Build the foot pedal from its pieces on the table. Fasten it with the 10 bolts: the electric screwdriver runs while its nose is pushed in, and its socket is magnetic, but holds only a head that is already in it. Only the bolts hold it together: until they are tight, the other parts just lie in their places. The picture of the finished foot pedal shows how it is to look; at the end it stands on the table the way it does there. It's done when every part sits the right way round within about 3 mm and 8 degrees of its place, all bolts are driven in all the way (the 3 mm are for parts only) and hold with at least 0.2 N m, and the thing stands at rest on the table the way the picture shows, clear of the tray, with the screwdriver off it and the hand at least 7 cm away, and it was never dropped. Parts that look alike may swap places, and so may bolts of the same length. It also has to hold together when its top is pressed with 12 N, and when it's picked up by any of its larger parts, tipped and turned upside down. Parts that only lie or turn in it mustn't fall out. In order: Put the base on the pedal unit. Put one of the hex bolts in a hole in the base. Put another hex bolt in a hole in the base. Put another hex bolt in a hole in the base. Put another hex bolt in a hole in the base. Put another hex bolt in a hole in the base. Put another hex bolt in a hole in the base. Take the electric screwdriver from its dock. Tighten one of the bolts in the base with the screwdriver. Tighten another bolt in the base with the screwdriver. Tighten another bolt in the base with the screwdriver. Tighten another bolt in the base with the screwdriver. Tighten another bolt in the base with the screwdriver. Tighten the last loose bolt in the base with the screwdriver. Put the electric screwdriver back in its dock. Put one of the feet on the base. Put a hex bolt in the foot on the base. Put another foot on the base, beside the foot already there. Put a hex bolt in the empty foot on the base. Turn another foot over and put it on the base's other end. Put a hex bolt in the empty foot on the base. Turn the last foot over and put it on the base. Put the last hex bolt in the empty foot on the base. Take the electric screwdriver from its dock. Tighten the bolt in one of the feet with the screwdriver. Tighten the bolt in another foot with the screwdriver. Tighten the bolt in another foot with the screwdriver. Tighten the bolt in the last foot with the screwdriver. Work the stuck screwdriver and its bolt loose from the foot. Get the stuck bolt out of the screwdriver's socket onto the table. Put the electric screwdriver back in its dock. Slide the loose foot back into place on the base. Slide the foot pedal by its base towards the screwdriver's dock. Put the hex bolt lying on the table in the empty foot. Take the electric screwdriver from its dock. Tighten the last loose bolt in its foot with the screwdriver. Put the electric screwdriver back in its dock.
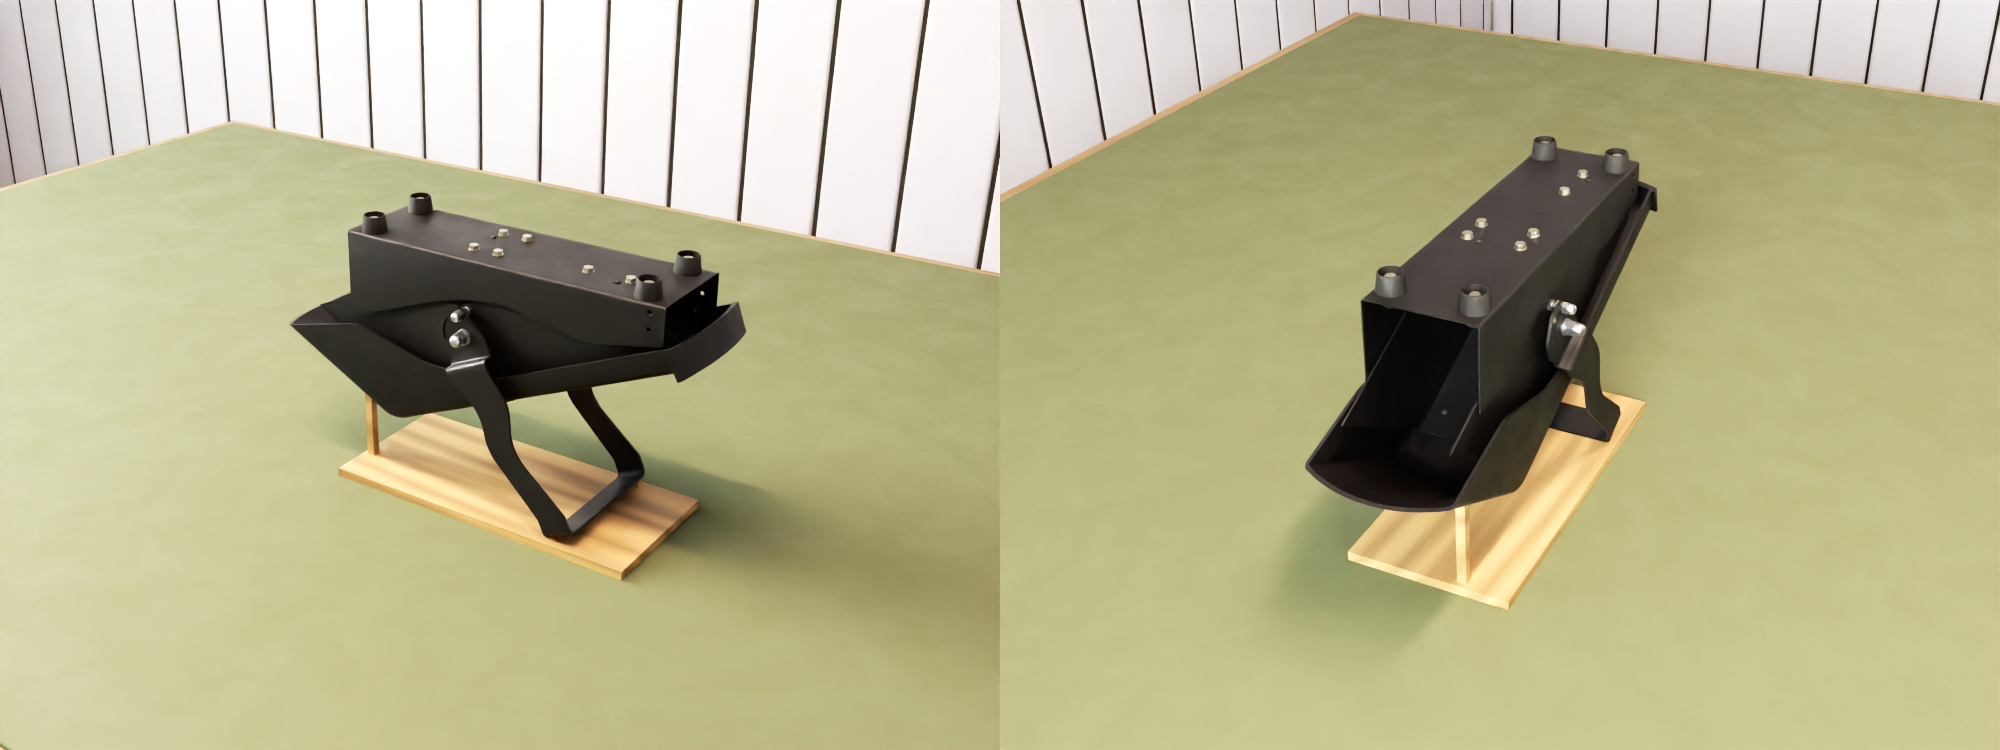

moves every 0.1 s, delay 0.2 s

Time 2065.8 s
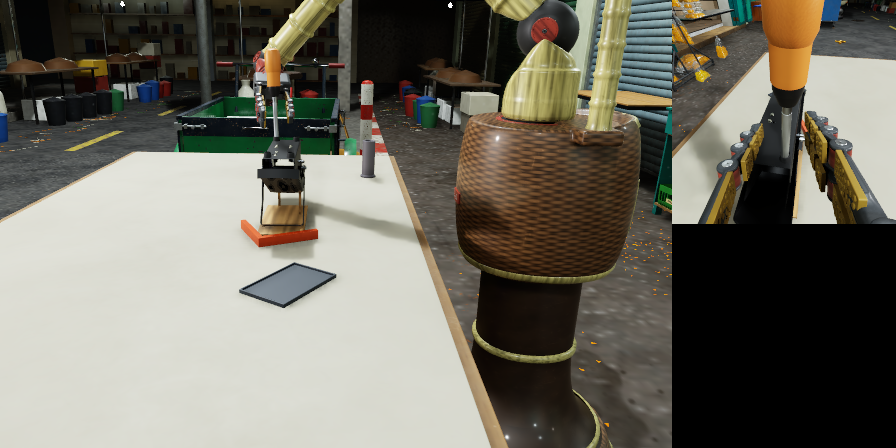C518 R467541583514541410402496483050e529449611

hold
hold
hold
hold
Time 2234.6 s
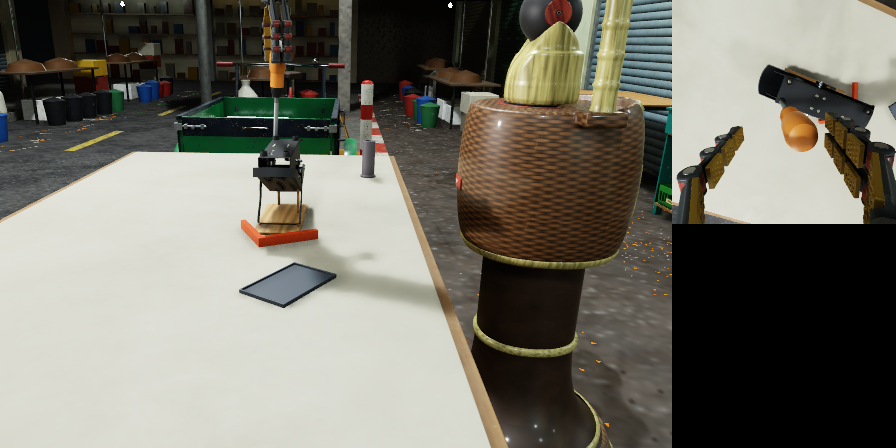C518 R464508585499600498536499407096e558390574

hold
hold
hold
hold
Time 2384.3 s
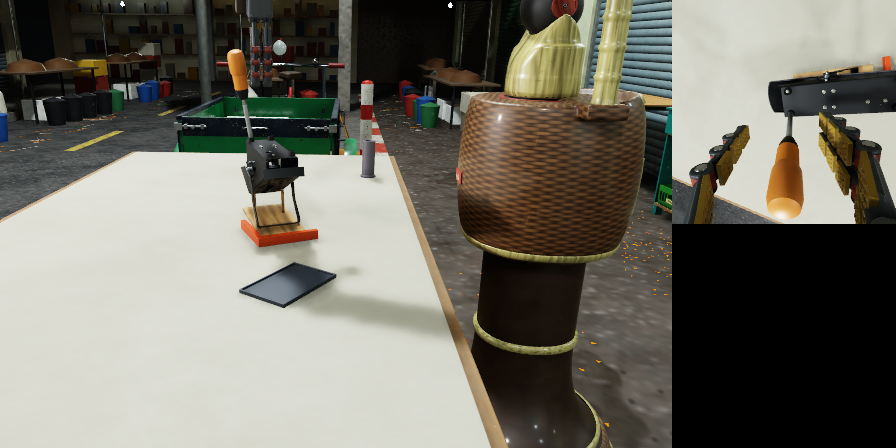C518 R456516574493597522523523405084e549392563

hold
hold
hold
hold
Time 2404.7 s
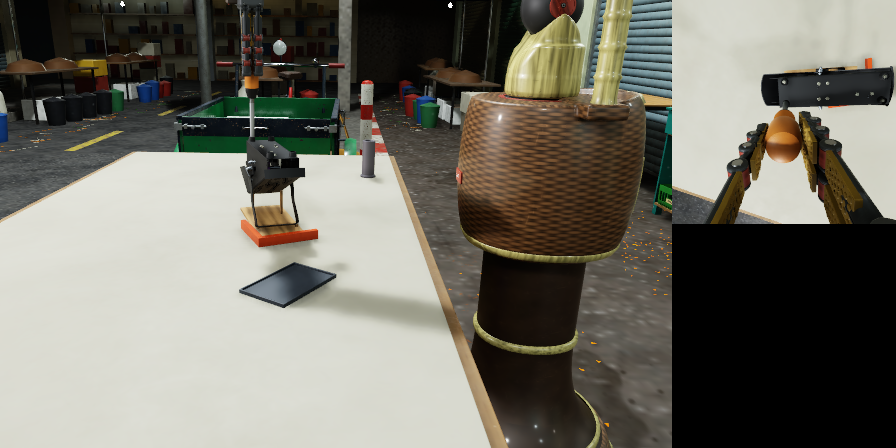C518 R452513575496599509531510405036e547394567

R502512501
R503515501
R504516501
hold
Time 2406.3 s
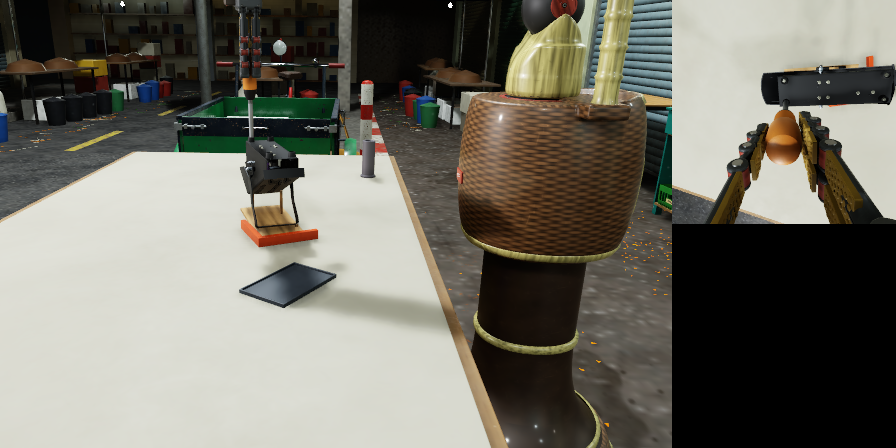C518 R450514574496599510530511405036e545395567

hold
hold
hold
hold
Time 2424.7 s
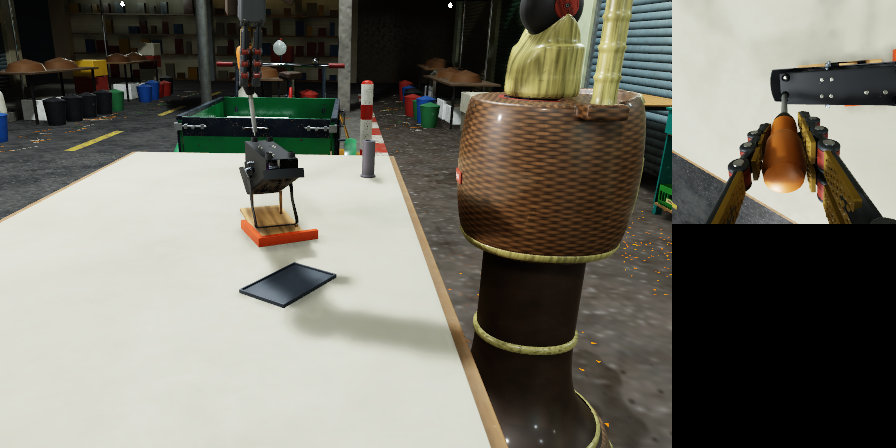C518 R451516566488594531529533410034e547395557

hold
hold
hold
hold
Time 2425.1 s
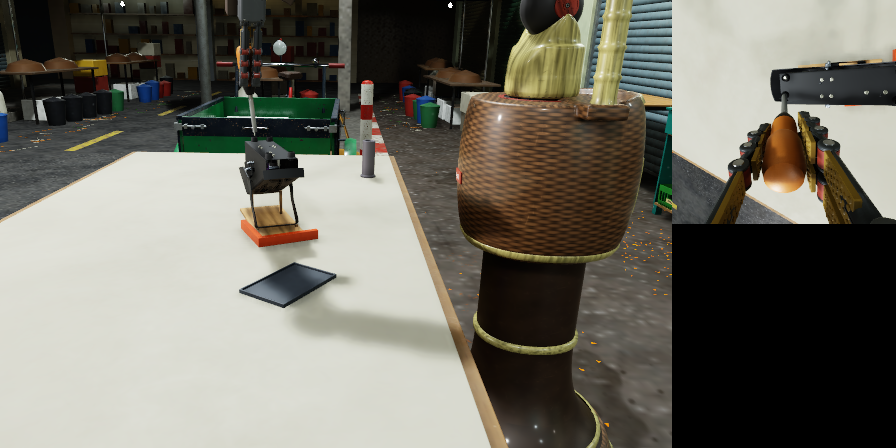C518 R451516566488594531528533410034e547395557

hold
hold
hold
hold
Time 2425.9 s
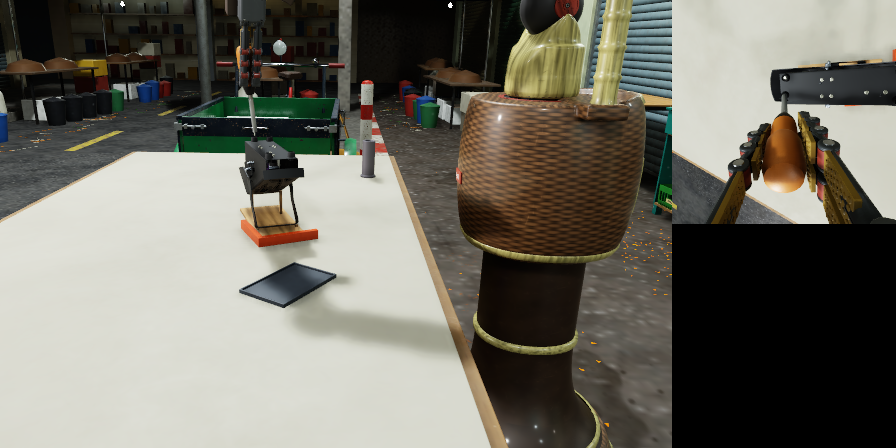C518 R451516566488594531529533410034e547395557

hold
hold
hold
hold
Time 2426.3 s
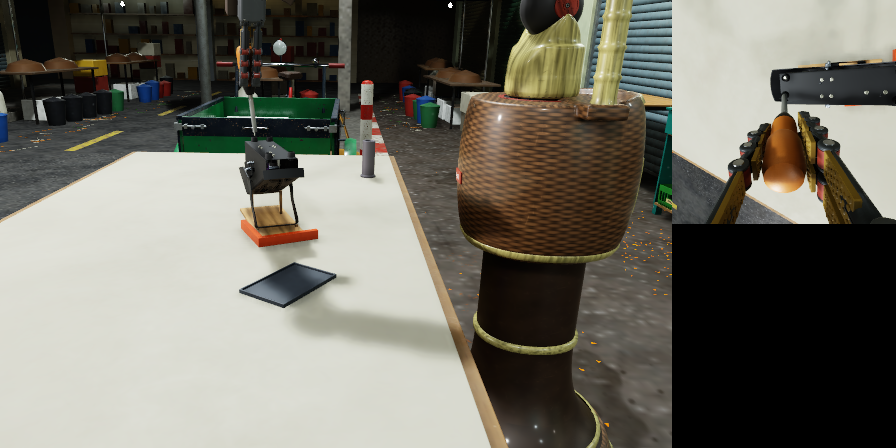C518 R451516566488594531528533410034e547395557

hold
hold
hold
hold
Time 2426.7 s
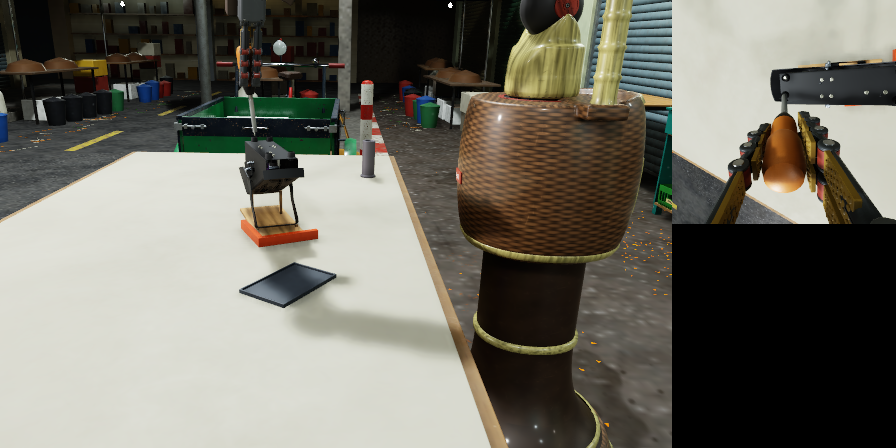C518 R451516566488594531529533410034e547395557

hold
hold
hold
hold
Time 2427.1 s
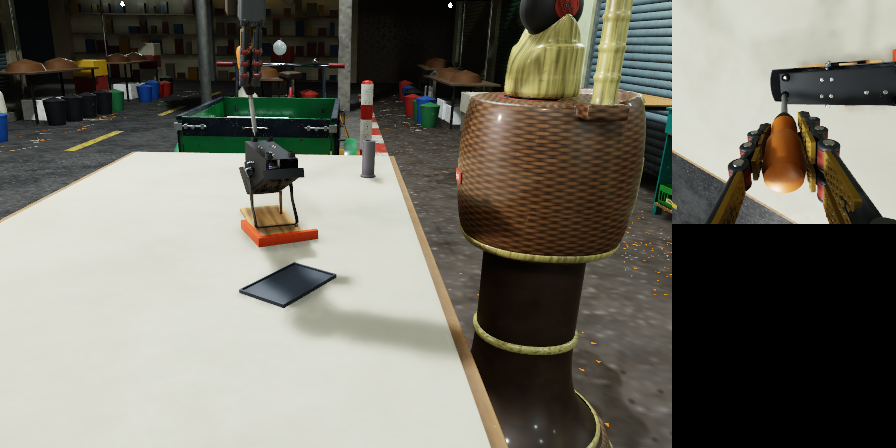C518 R451516566488594531529533410034e547395557

hold
hold
hold
hold
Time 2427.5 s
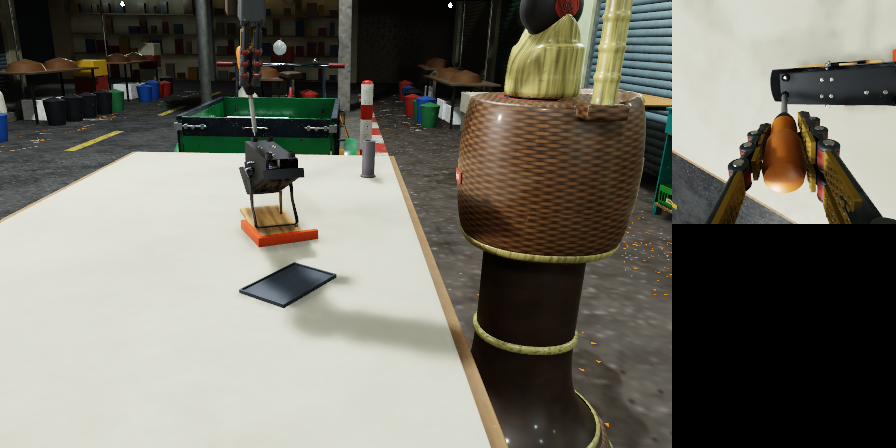C518 R451516566488594531529533410034e547395557

hold
hold
hold
hold
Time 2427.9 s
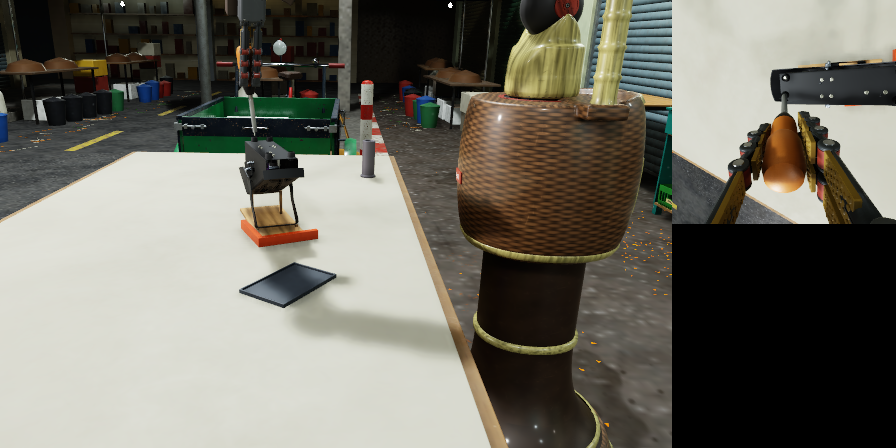C518 R451516566488594531529533410034e547395557

hold
hold
hold
hold
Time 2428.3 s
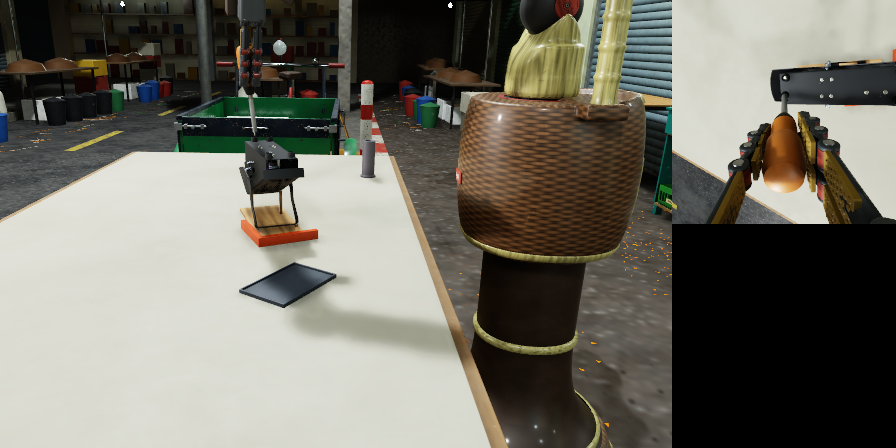C518 R451516566488594531529533410034e547395557

hold
hold
hold
hold
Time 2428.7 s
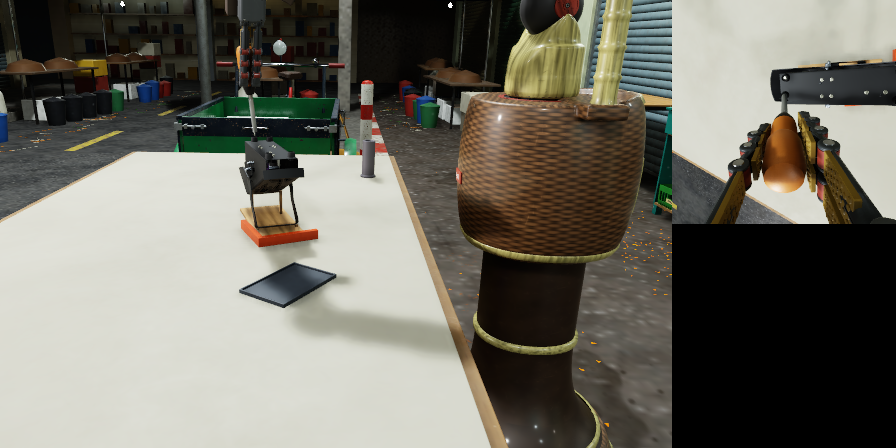C518 R451516566488594531529533410034e547395557

hold
hold
hold
hold
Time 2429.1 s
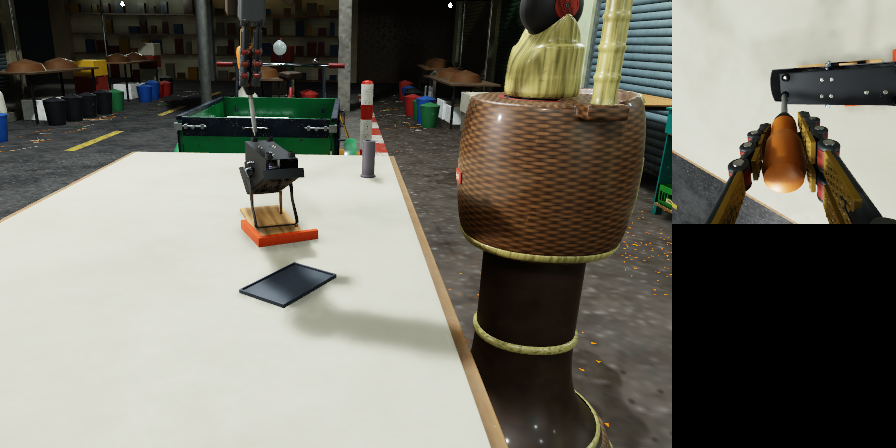C518 R451516566488594531529533410034e547395557

hold
hold
hold
hold
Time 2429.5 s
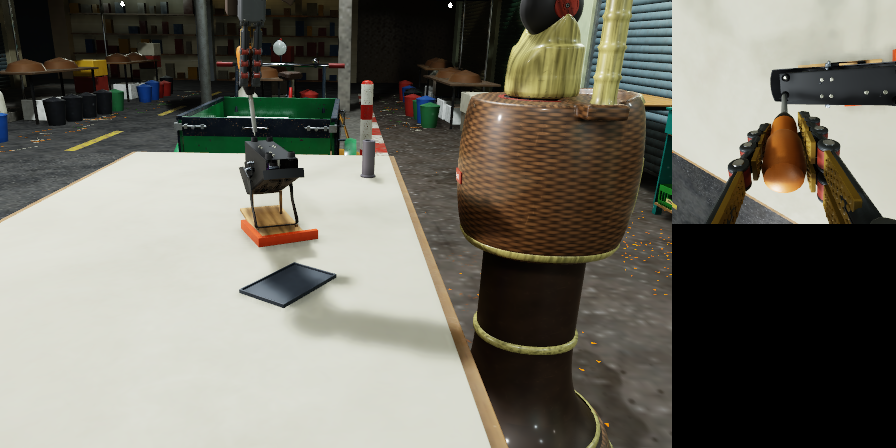C518 R451516566488594531529533410034e547395557

hold
hold
hold
hold
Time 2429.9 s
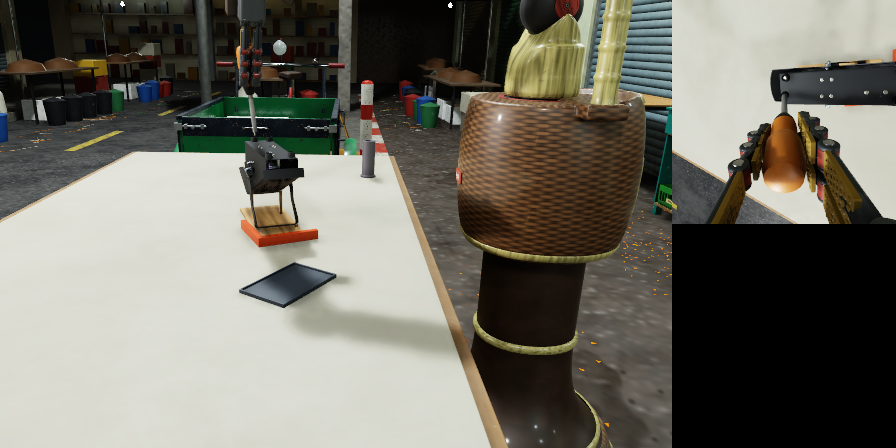C518 R451516566488594531528533410034e547395557

hold
hold
hold
hold
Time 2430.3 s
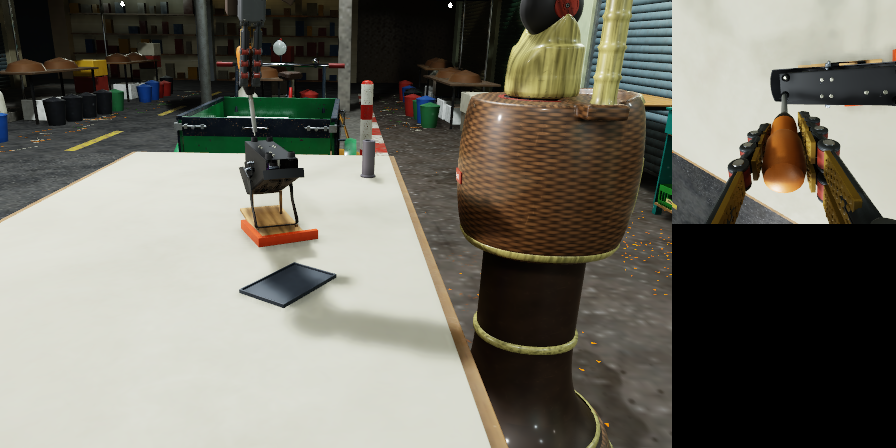C518 R451516566488594531529533410034e547395557

hold
hold
hold
hold
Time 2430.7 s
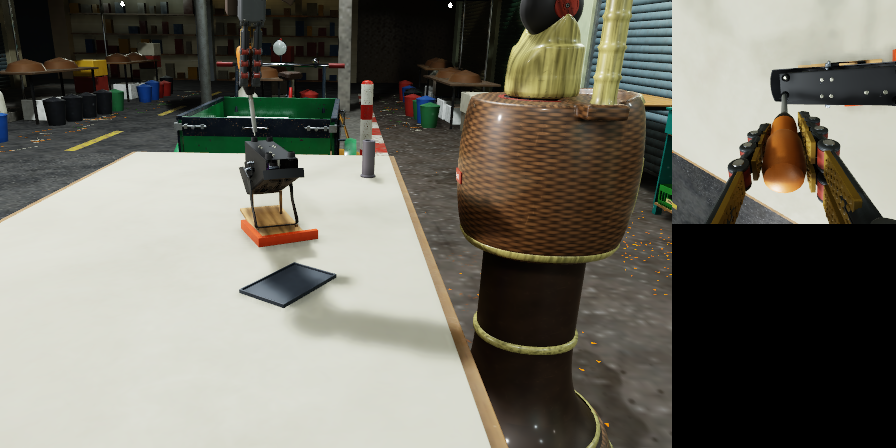C518 R451516566488594531529533410034e547395557

hold
hold
hold
hold
hold
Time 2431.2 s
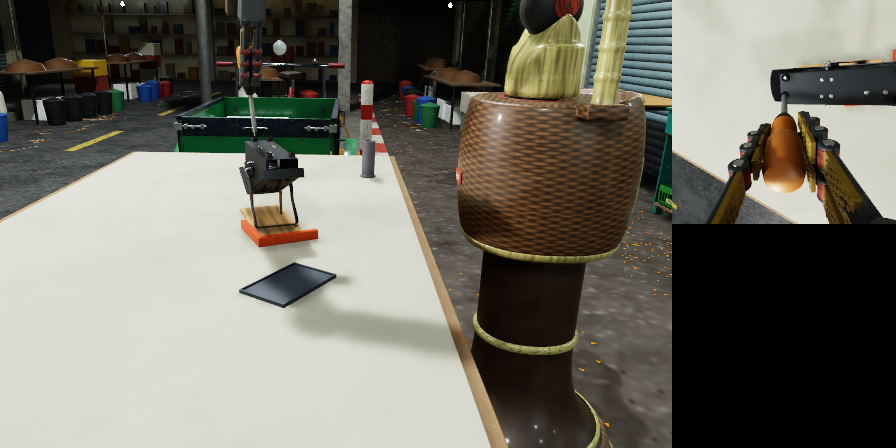C518 R451516566488594531529533410034e547395557

hold
hold
hold
hold
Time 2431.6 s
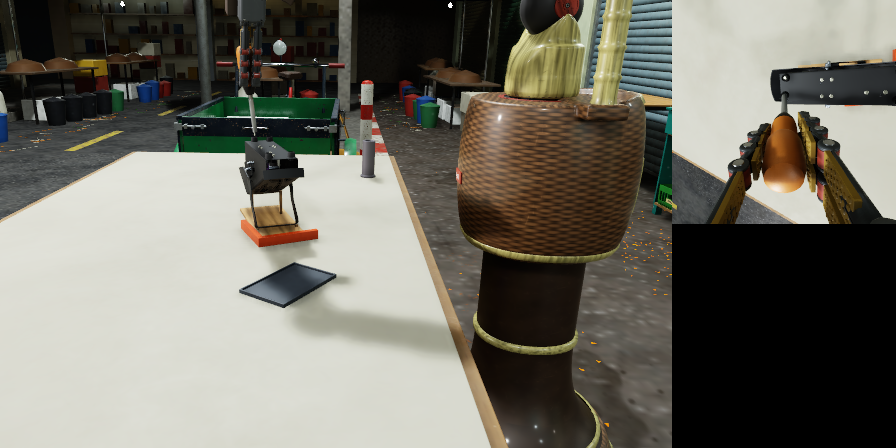C518 R451516566488594531529533410034e547395557

hold
R501496500
R501495500
R501492499
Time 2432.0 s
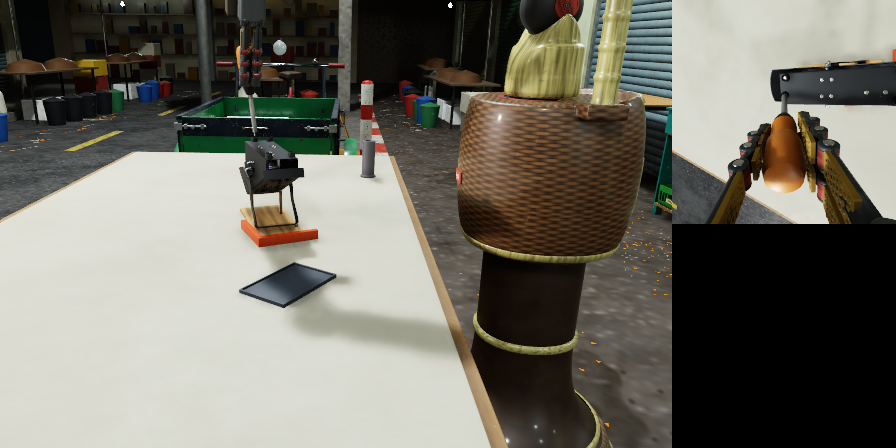C518 R451516566488594531529533410034e547395557

R501490498
R501486498
R501483499
R501479500
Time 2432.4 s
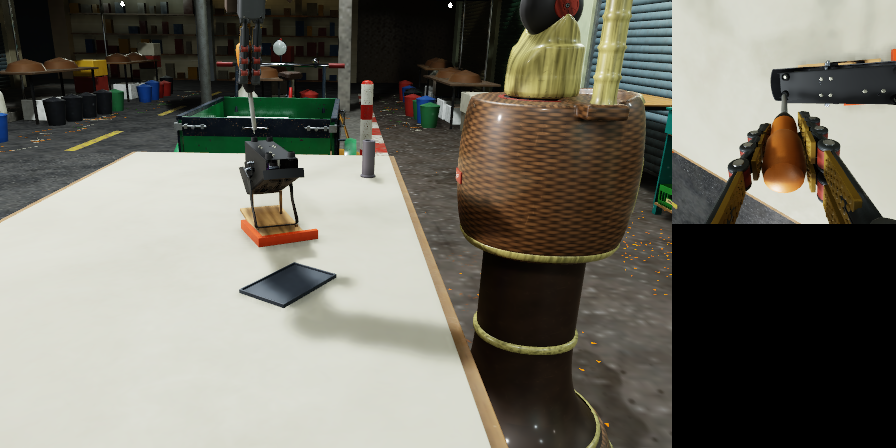C518 R451514565488594531528533410034e548394556

R501477500
R503477498499500500500
R506478494497499500500
R510479489495498501500
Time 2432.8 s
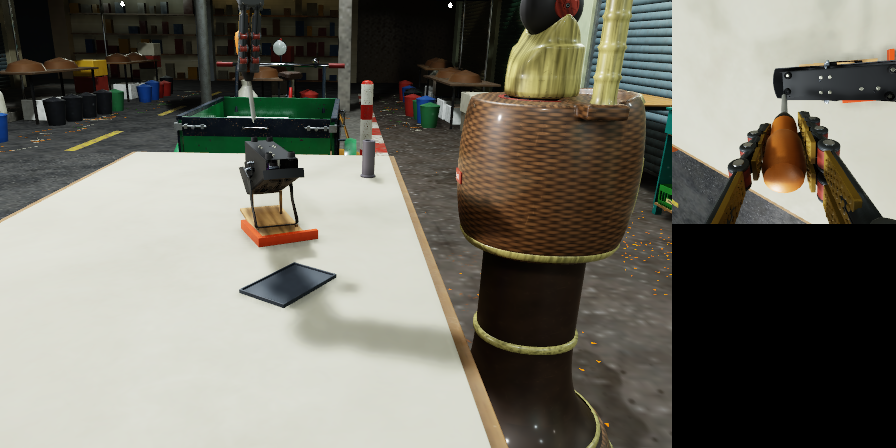C518 R451507564488594531529533410034e550392557

R514481484492498501500
R517483479490497501500
R518485476489497501500
R519487475488496501500
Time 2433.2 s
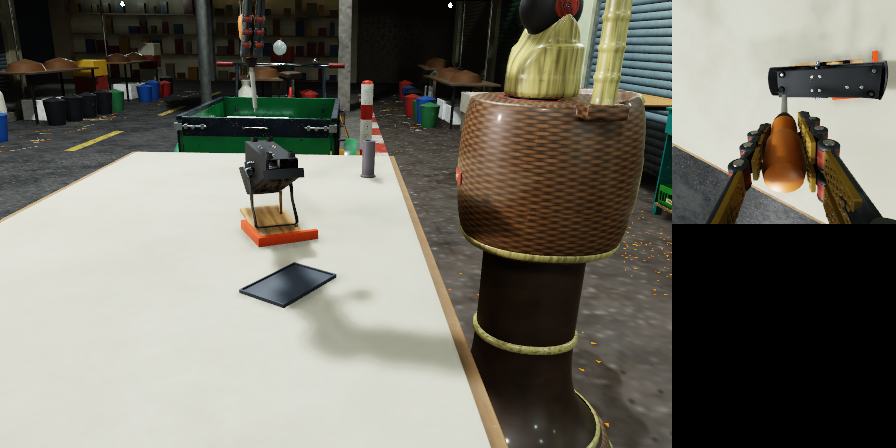C518 R454500560486596525530528409034e557387557

R519488475488496500500
R519489475488495500500
R518490473489495500500
R518492470490496500500
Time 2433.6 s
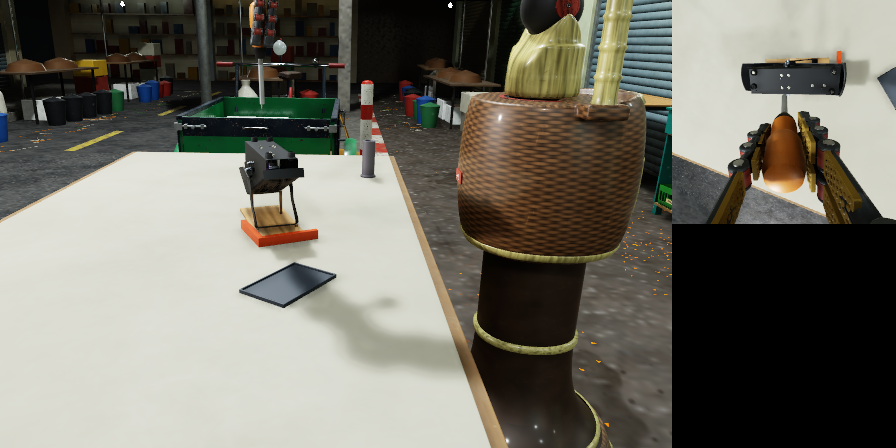C518 R461496550484598509535514407034e565382559

R518495465493496500500
R518498460495495500500
R518499457498495500500
R517499455499495500500
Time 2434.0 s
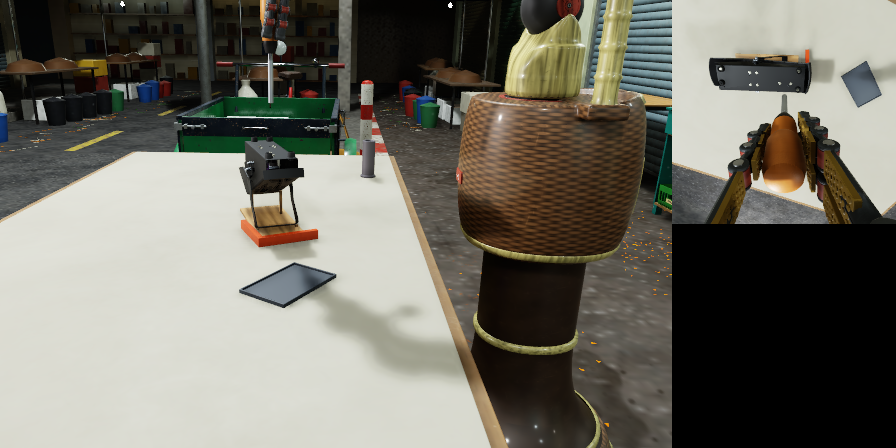C518 R468494537484599496540503408034e572379558

R516499455499496500500
R516499455499496499500
R517499455499496499500
R518500455499495500500
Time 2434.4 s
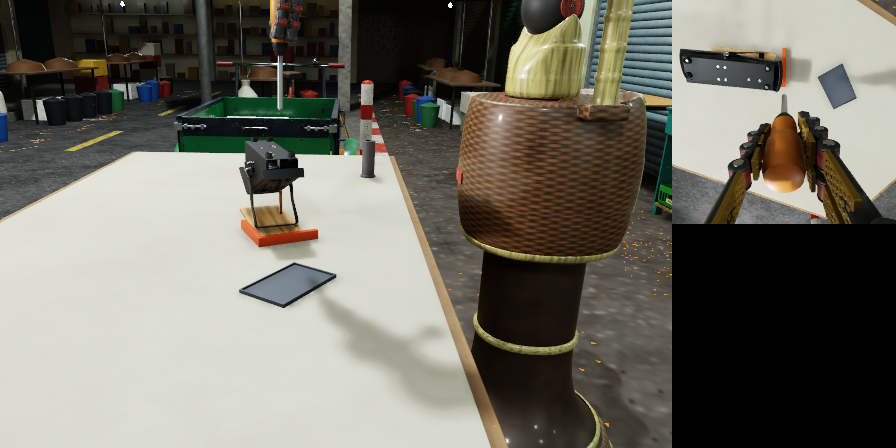C518 R474495519484598493546502411034e574379553

R517501455499495500500
R517501454499495500500
R517502454499496500500
R518502454499496500500
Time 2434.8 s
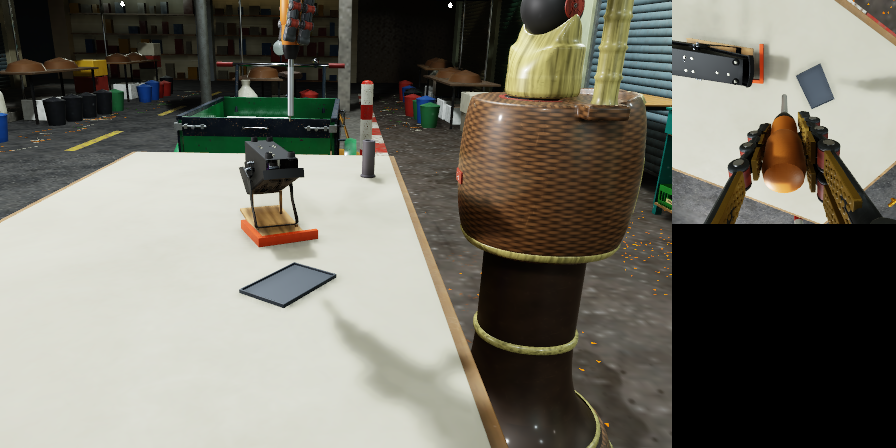C518 R480496500485599492551501414034e575380547

R517502455499495500500
R516500455499495500500
R517500455499496500500
R518500454499496500500
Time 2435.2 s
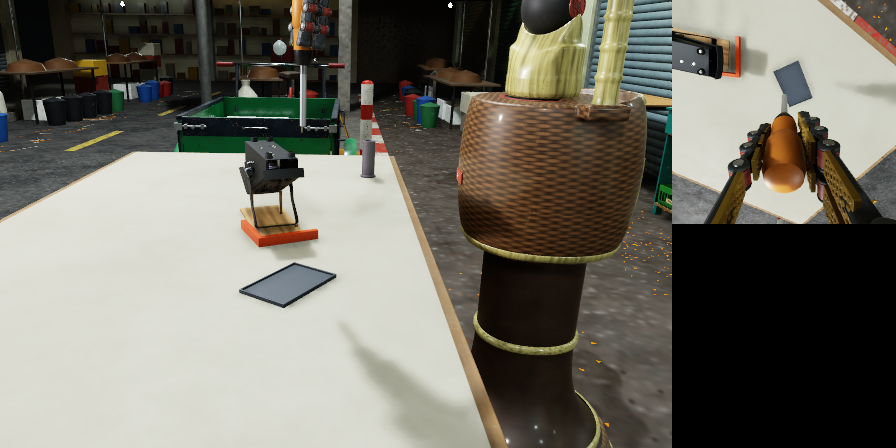C518 R486497481485599491557501418034e574382539

R519500454499495500500
R519500455499495500500
R518499455499495500500
R516499456500496500500
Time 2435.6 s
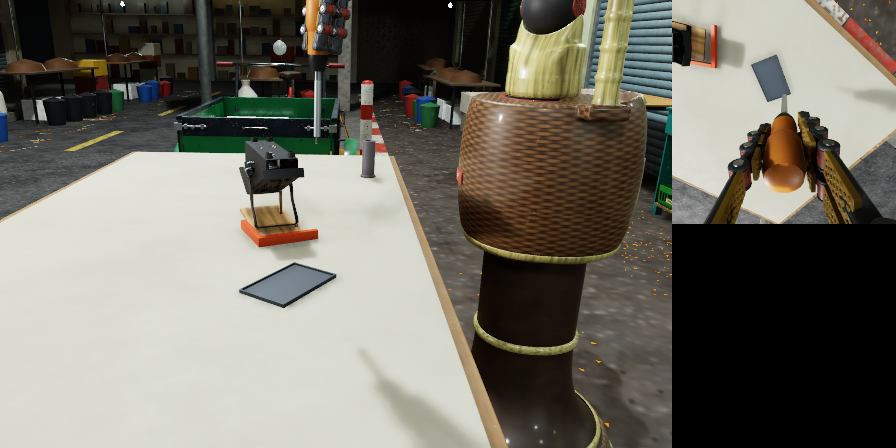C518 R492499462486599490562501421034e574385530

R515500458500496500500
R514501462499496500500
R512500471
R508498480499498501500
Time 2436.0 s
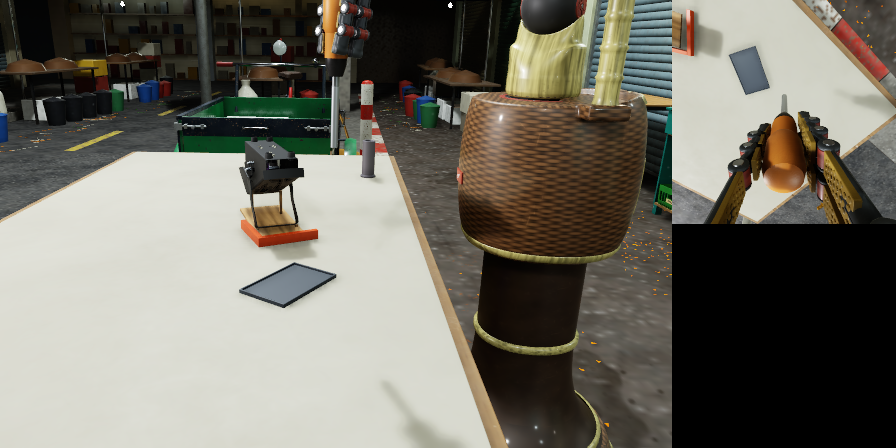C518 R498499444487599490566501425034e574390521

hold
R502497499499499500500
hold
hold
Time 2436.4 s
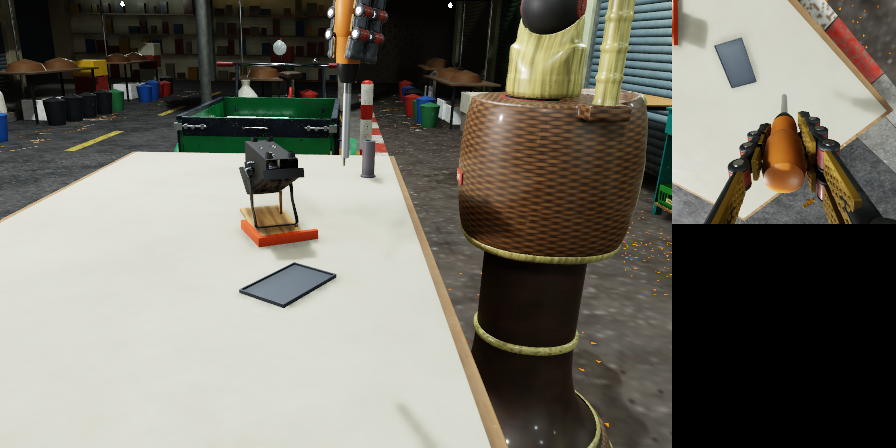C518 R501500434486598489569501427034e574392516

hold
hold
hold
hold
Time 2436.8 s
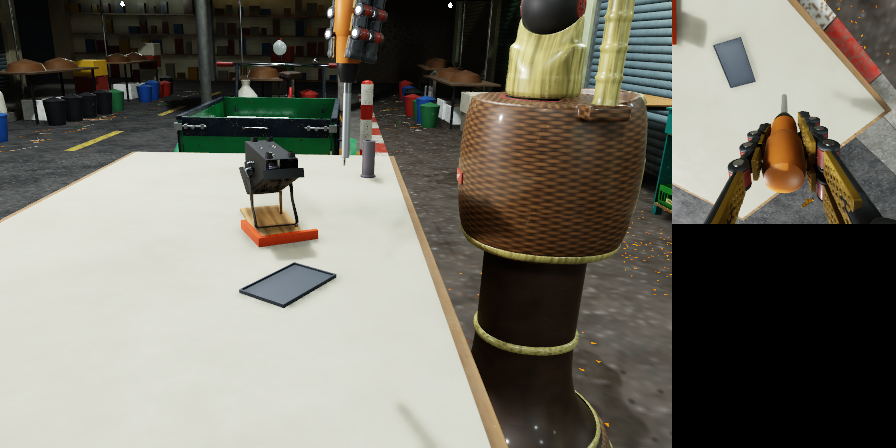C518 R501500435487598488569500427034e573392516

hold
hold
hold
hold
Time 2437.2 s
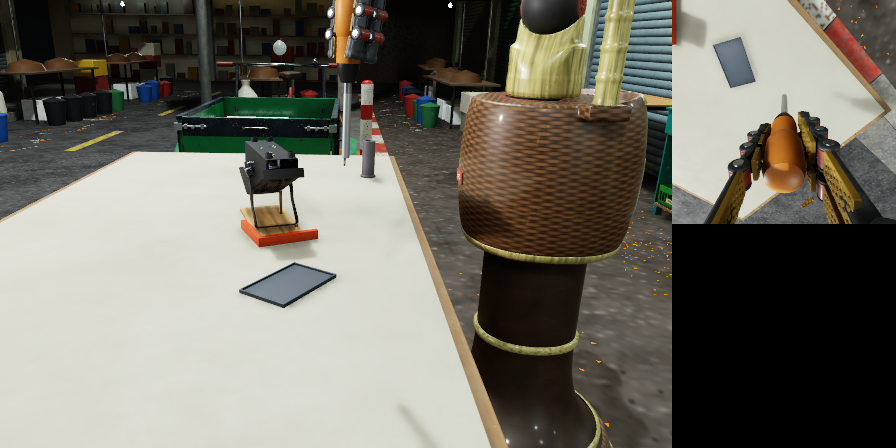C518 R501500434487598488569500427034e574392516

hold
hold
hold
hold
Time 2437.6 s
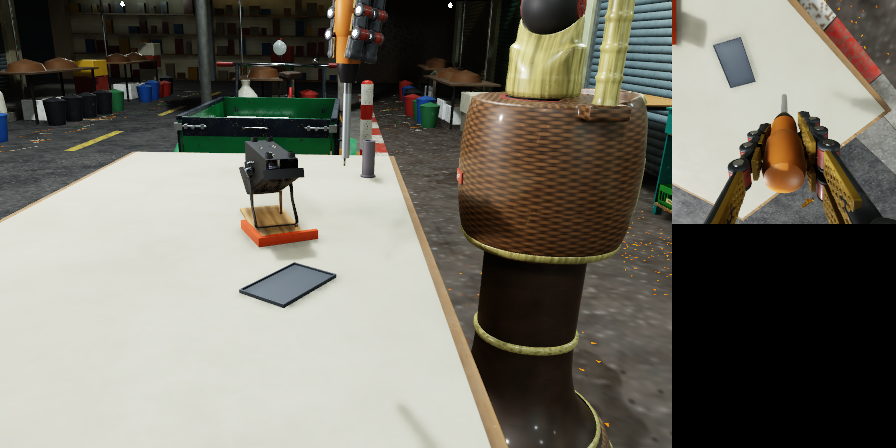C518 R501500434487598488569500427034e573392516

hold
hold
hold
hold
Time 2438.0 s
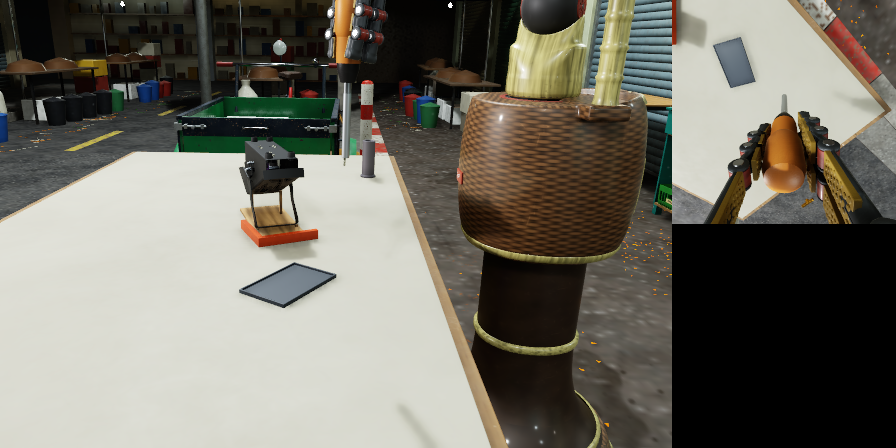C518 R501500434487598488569500427034e573392516

hold
hold
hold
hold
